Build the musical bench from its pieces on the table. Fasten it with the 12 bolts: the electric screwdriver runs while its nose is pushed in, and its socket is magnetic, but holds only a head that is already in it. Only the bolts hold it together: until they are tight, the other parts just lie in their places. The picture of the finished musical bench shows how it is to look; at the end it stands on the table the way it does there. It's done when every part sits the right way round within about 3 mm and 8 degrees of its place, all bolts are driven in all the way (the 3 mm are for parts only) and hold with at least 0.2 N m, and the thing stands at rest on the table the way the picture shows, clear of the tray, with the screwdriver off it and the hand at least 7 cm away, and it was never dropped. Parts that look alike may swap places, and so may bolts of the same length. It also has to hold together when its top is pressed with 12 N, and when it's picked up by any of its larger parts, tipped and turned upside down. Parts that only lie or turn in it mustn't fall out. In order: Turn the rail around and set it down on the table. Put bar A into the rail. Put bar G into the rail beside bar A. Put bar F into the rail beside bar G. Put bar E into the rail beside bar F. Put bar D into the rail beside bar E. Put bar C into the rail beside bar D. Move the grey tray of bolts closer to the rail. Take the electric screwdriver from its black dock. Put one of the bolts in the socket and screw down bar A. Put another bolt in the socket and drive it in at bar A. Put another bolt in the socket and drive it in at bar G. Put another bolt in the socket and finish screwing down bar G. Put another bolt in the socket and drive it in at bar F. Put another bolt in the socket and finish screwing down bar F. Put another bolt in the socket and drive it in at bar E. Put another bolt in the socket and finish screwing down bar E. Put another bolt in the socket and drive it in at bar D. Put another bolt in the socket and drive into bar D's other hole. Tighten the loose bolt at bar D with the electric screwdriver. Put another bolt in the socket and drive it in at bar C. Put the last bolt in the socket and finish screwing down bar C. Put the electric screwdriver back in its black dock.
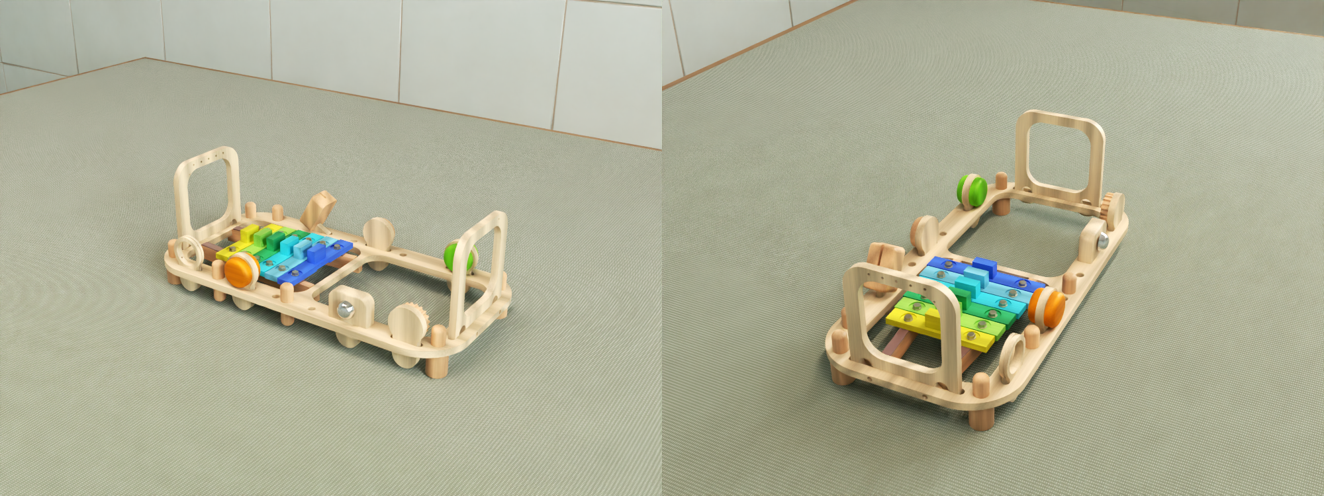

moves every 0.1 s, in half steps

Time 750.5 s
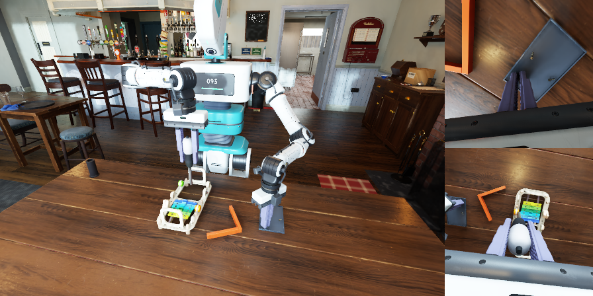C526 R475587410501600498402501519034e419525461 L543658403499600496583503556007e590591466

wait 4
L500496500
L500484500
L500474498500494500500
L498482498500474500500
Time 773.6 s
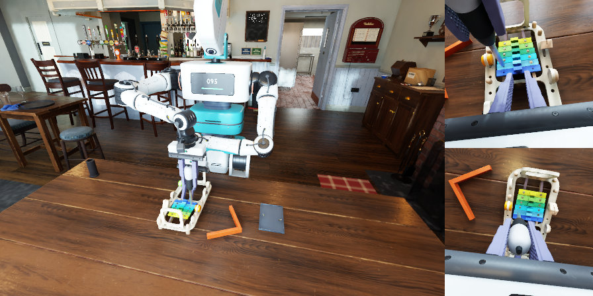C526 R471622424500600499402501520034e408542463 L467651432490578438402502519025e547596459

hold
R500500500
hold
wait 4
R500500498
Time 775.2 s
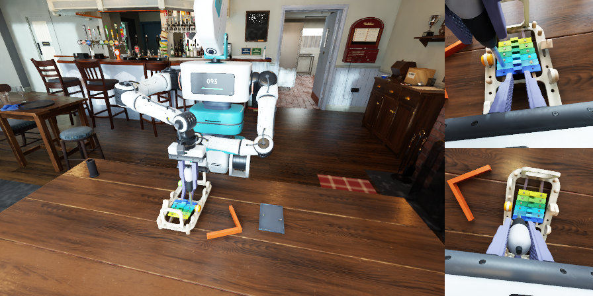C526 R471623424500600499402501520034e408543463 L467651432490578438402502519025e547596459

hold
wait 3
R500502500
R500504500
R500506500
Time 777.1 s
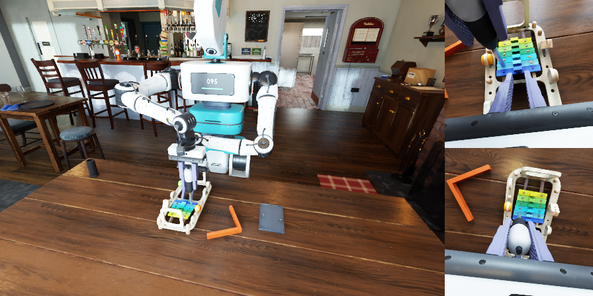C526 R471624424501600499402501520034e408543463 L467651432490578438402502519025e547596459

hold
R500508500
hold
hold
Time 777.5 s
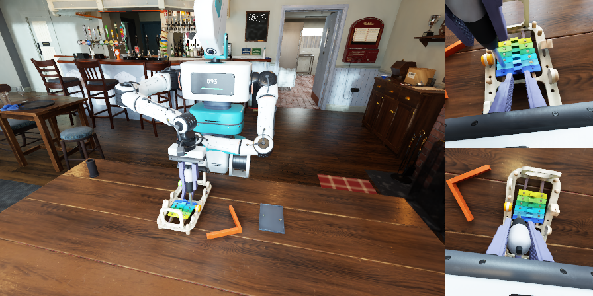C526 R471624424500600499402501520034e409543463 L467651432490578438402502519025e547596459

hold
hold
R500508500
hold
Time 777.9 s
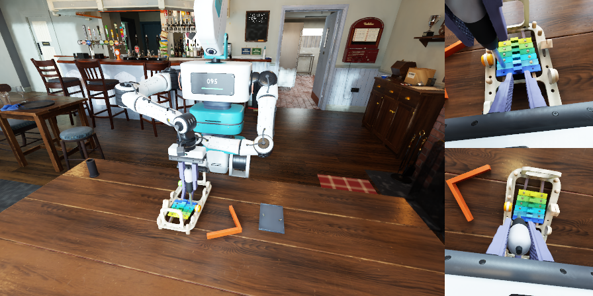C526 R471624424500600499402501520034e409543463 L467651432490578438402502519025e547596459

hold
hold
hold
R500508500
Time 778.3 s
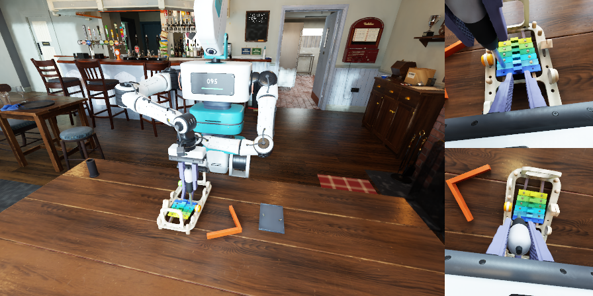C526 R471624424500600499402501520034e409543463 L467651432490578438402502519025e547596459

hold
hold
R500508500
hold
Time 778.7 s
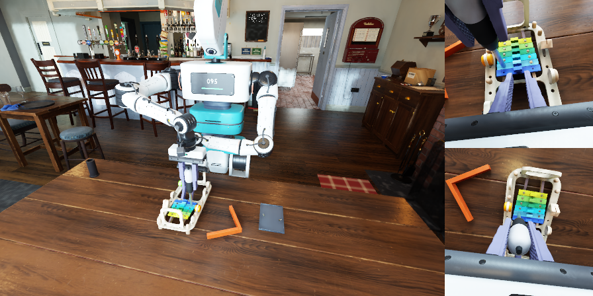C526 R471625424500600499402500520034e409544463 L467651432490578438402502519025e547596459

hold
hold
R500508500
hold
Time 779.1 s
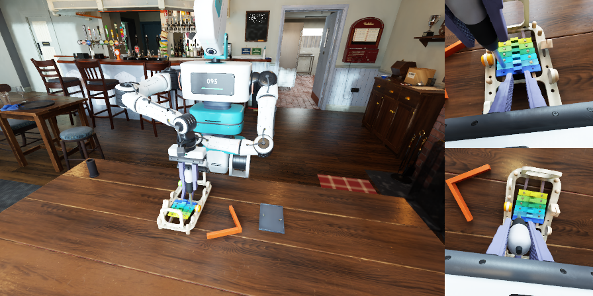C526 R471625424500600499402500519034e409544463 L467651432490578438402502519025e547596459

hold
hold
R500508500
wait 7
R498504500
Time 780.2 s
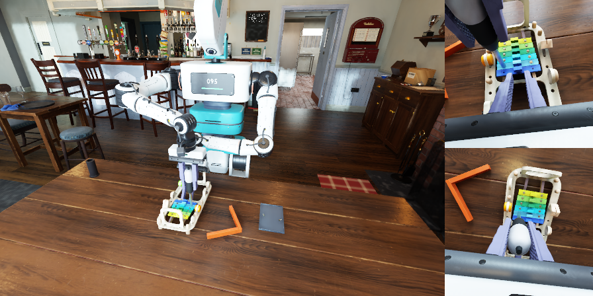C526 R471625424500600499402500520034e409544463 L467651432490578438402502519025e547596459

R498500500
R500498500
R500494500500500500500
R500490498
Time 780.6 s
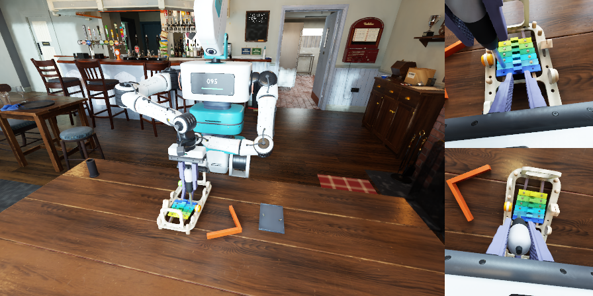C526 R471624424500600499402501520034e408543463 L467651432490578438402502519025e547596459

R498484498
R497480493e500482500
R495478491
R499484494
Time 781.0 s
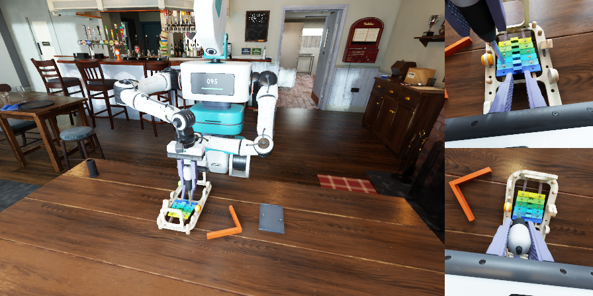C526 R471620422501600499402501520034e408541463 L467651432490578438402502519025e547596459

R500492498
hold
hold
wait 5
R498488500
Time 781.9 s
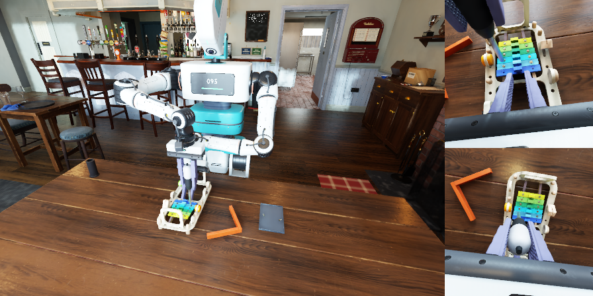C526 R471620422501600499402501520034e408540463 L467651432490578438402502519025e547596459

R498476500
R489468502
R479470504
R466482508
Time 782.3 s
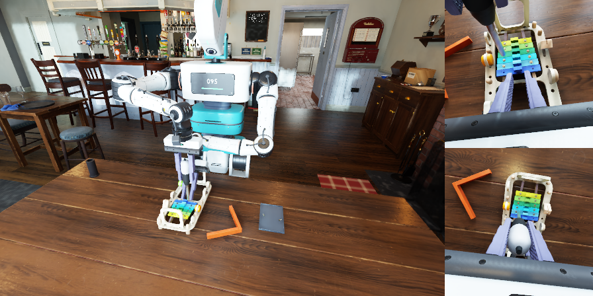C526 R468614423501600498402501520034e405537464 L467651432490578438402502519025e547596459

R453496512
R449504513
R451508512500500500500
R466510506
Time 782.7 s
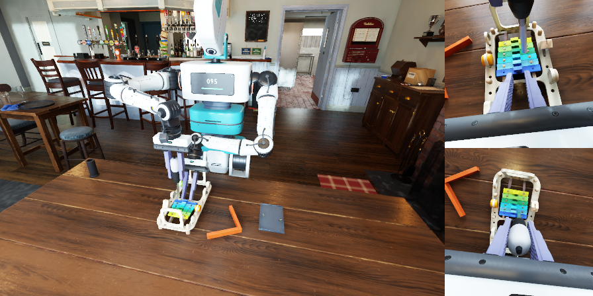C526 R458614425501600498402501520034e396538469 L467651432490578438402502519025e547596459

R485514504
R496516501e498500502
R498516500
R498514498
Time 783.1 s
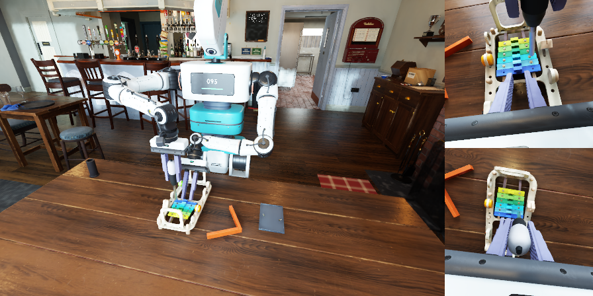C526 R456618426501600498402501520034e395539470 L467651432490578438402502519025e547596459

R498514498
R500508498
hold
R500500500
hold
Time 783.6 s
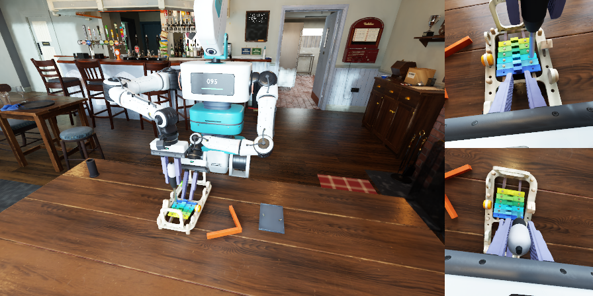C526 R455620426501600498402501520034e395540470 L467651432490578438402502519025e547596459

hold
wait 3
R501502504
R503508507
R503510505
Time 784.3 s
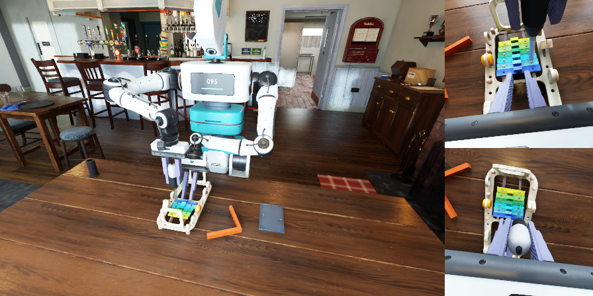C526 R456622427501600498402501520034e395541470 L467651432490578438402502519025e547596459

R504506503
R502504502
R500504500
R500504500
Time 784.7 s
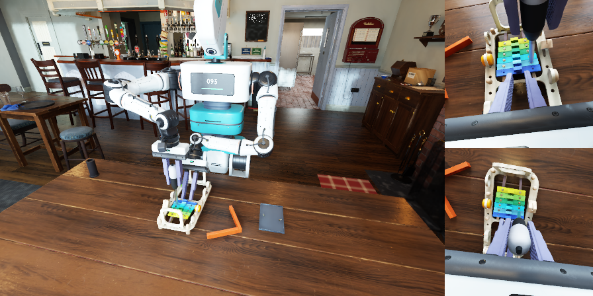C526 R456623427501600498402501520034e395541470 L467651432490578438402502519025e547596459

R500502502
R500502502
hold
hold
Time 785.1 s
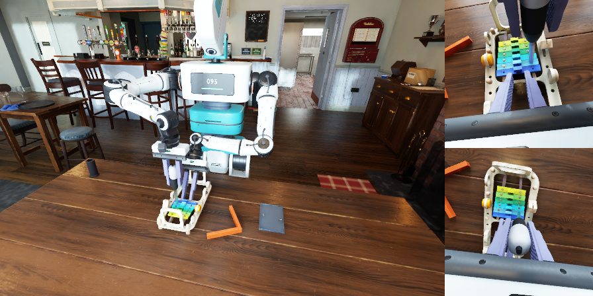C526 R456623427501600498402501520034e395542470 L467651432490578438402502519025e547596459

hold
hold
hold
hold
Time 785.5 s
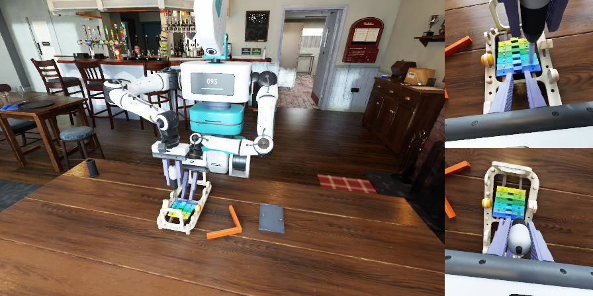C526 R456623427501600498402501520034e395542470 L467651432490578438402502519025e547596459

R500500500
R500502500
R500504500
R500504500
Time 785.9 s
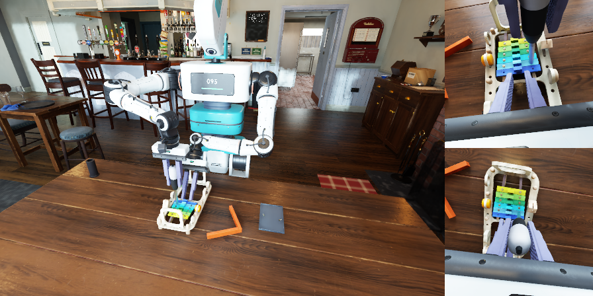C526 R456624427501600498402501520034e395542470 L467651432490578438402502519025e547596459

hold
R500506500
R500508500
R500510500
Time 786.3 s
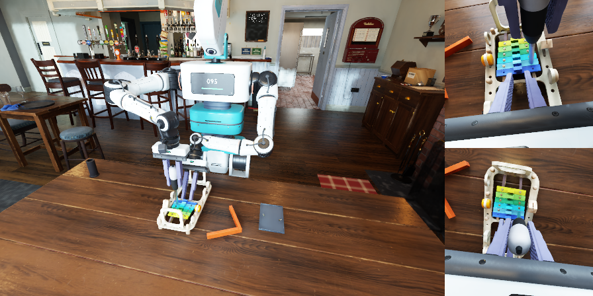C526 R456624427501600498402501520034e395542470 L467651432490578438402502519025e547596459

hold
R500508500
hold
R500510500
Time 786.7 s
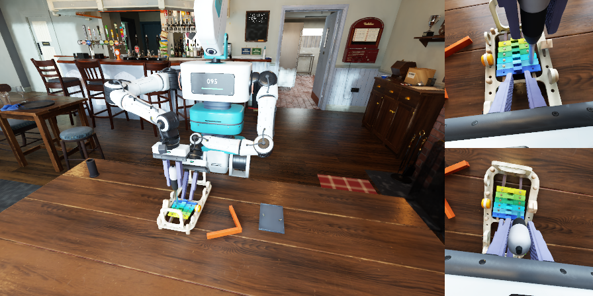C526 R456624427500600498402501520034e395542470 L467651432490578438402502519025e547596459

hold
hold
hold
hold
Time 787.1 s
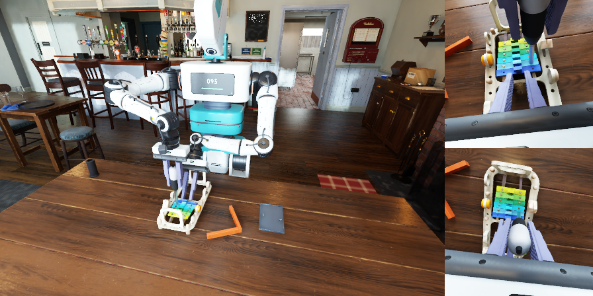C526 R456625427500600498402501520034e395542470 L467651432490578438402502519025e547596459

hold
R500510500
hold
hold
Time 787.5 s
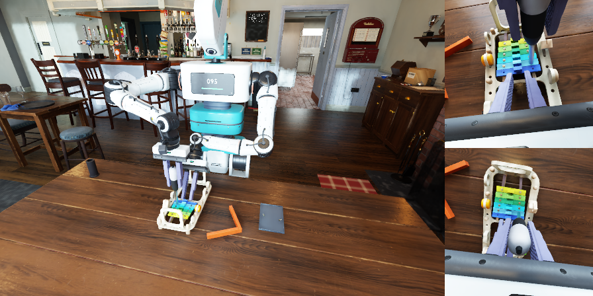C526 R456625427500600498402501520034e395543470 L467651432490578438402502519025e547596459

hold
hold
hold
hold
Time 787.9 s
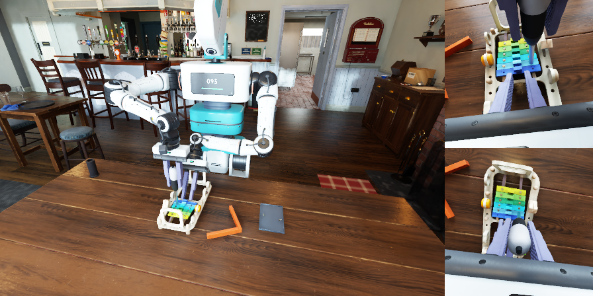C526 R456625427500600498402501519034e395543470 L467651432490578438402502519025e547596459

R500510500
hold
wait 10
R500504500
R500500500
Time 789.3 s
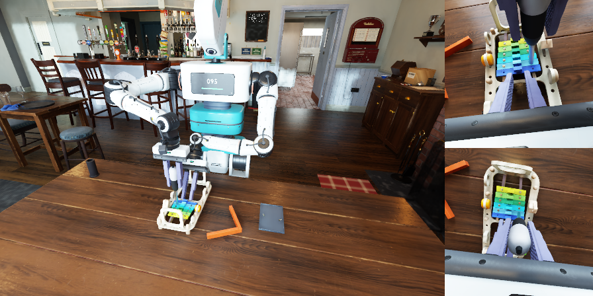C526 R456625427500600498402501520034e395543470 L467651432490578438402502519025e547596459

R500498500
R500496500
R500492498
R499484496
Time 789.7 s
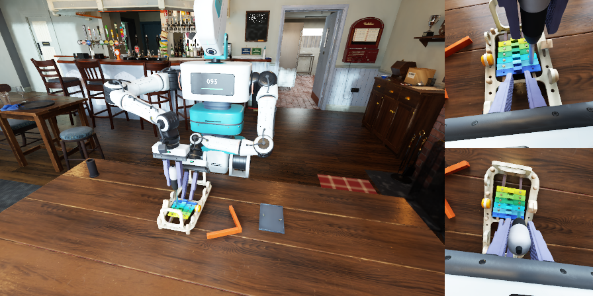C526 R456624427501600498402501520034e395542470 L467651432490578438402502519025e547596459

R499474492
R499476492
R499488494
hold
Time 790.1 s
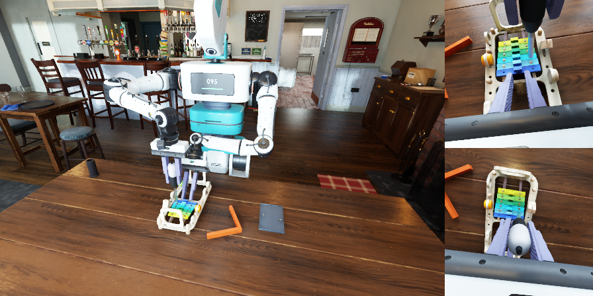C526 R456620426501600498402501519034e395541470 L467651432490578438402502519025e547596459

hold
R500498500
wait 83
R500482500 L502494502
R500462498e498476502 L501482504
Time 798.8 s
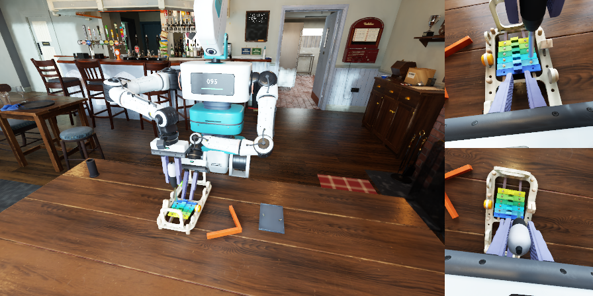C526 R456619425501600498402501520034e395540470 L467650433490578438402503519025e547596459

R502446498 L504468501
R502440498 L508464499
R509440495 L523454494
R516442489 L540440491500500500503
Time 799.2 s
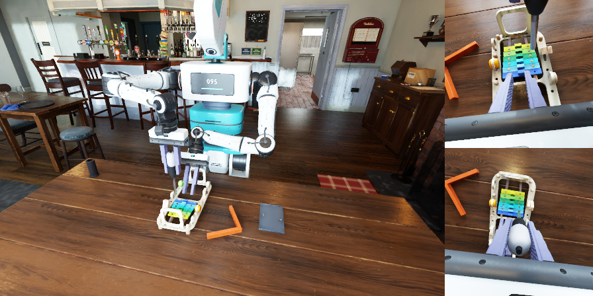C526 R456608425501600498402501520034e395534470 L469644433490578438402503519025e549594457

R530450479 L562450482
R539458472 L581476478500500500497
R542462469e548478480 L594490474
R542464467 L598496472500500498492
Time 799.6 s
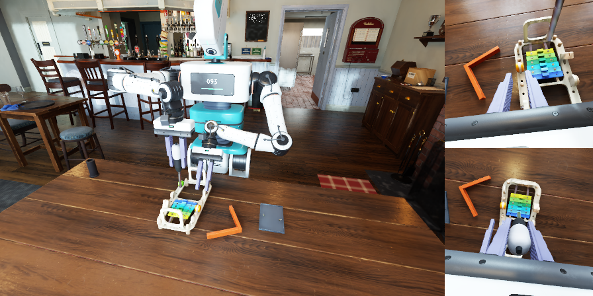C526 R464596419501600499402501519034e404529465 L487635428490578438402502519028e566590454

R540466466 L598500472
R540464466 L598502474500498500491
R536468470 L598504474
R531472475 L598502472
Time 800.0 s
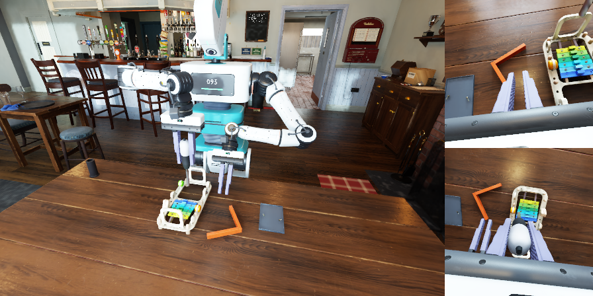C526 R473589412501600499402501519034e416526462 L509635421490578439402502518017e590582458

R519482485 L596502472508494503500
L594504476517484507497
L588504483534466514507
L583508488551448519500
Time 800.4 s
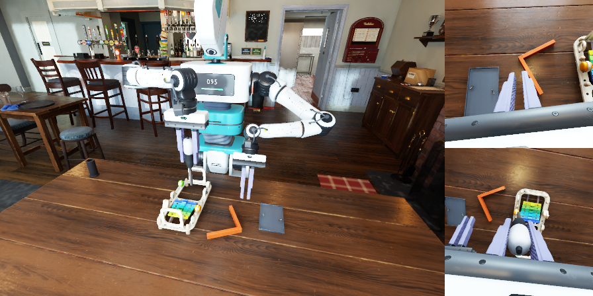C526 R475587410501600498402501519034e420525461 L530636417493586449400494504014e608570465

L576518495558438518500
L567530500558432514500
L554546503554434507500
L542558505547442500503
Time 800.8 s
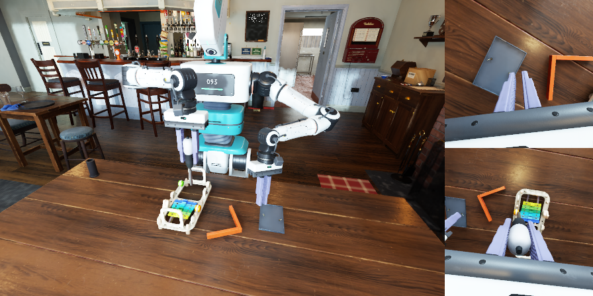C526 R475587410501600498402501520034e420525461 L544642418498599488412493452014e609567464

L530556505533460498500
L520546503515480496495
L512528502
L504510501500498500500
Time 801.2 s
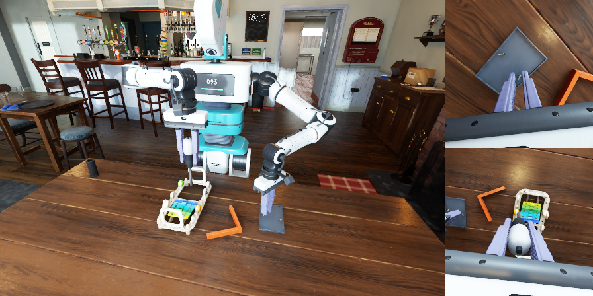C526 R475587410501600498402501520034e420525461 L549652419501600504424503435012e606571462

L500502500500500500500
hold
hold
L500498500
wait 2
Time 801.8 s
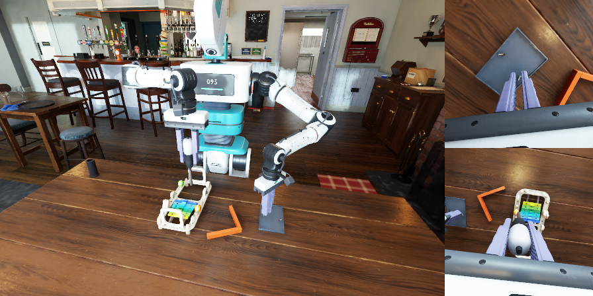C526 R475587410501600498402501520034e420525461 L549652419501600504424503435012e606571462

hold
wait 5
L500508500
L500522500500502500500
L500528500
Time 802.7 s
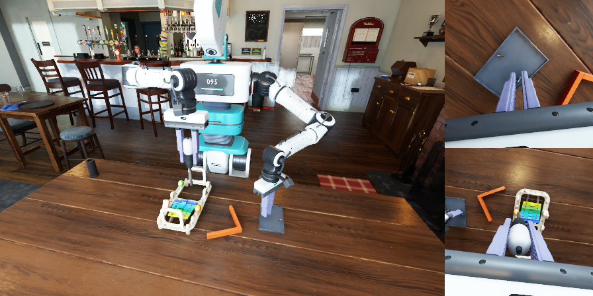C526 R475587410501600498402501520034e420525461 L549655419501600504423504436012e605572462

L500522500
L500514498
L500508498
L500504500
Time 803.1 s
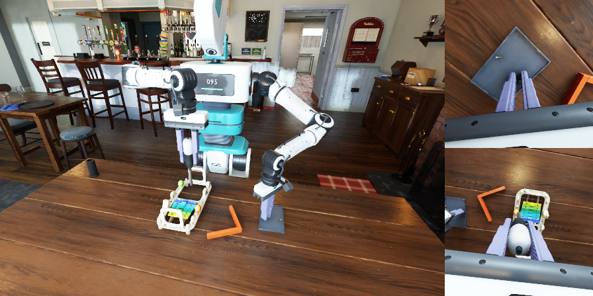C526 R475587410501600498402501520034e420525461 L549658419501600504423504436012e604573462

L500504500
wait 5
L500502500500500500497
hold
hold
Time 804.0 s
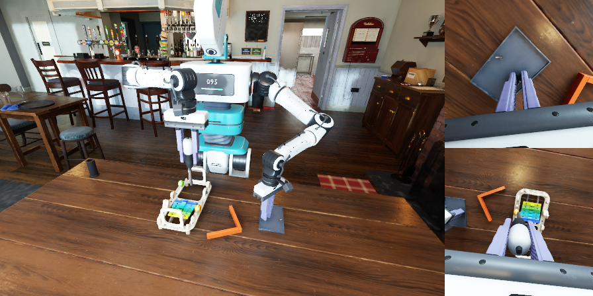C526 R475587410501600498402501520034e420525461 L549658419501600504423503436009e604573463

hold
L500502500500500500497
hold
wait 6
L502496502
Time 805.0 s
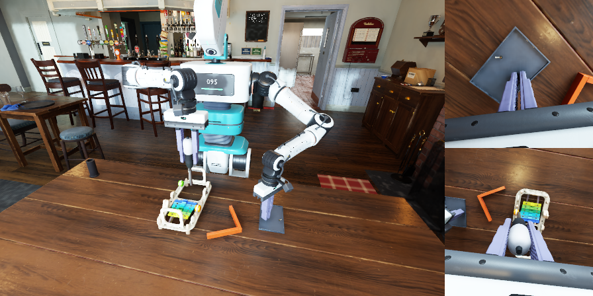C526 R475587410501600498402501520034e420525461 L549658419501600504423503436006e604573463

L502484502e506486499
L509482497
L517490495500498500500
L517502497
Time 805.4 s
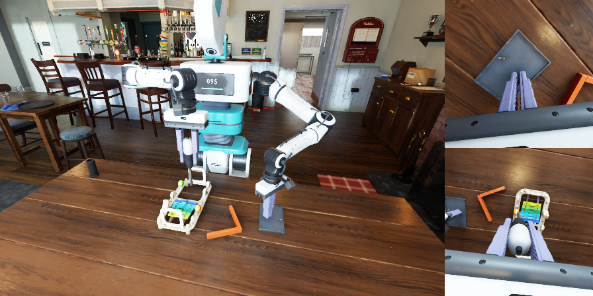C526 R475587410501600498402501520034e420525461 L551656418501600504424503436006e606571463

L508508499
L502510500
L500508500
L500506500
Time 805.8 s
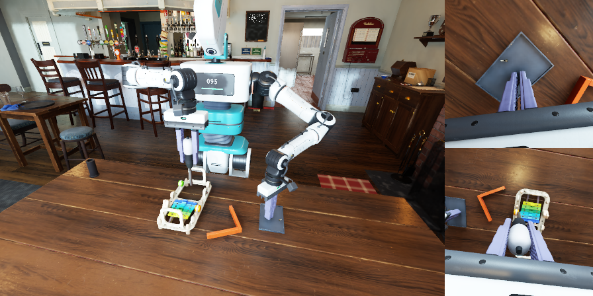C526 R475587410501600498402501520034e420525461 L552657418501600504424503435006e606571463

L498504500
L498502500
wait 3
L500500500
L500500500500500500507
hold
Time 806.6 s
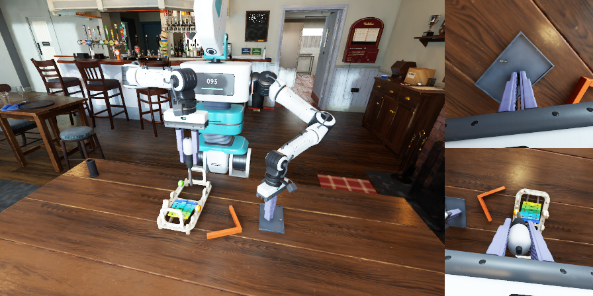C526 R475587410501600498402501520034e420525461 L552658418501600504424503435006e606571463

hold
hold
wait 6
L500494502
L501484504500502500503
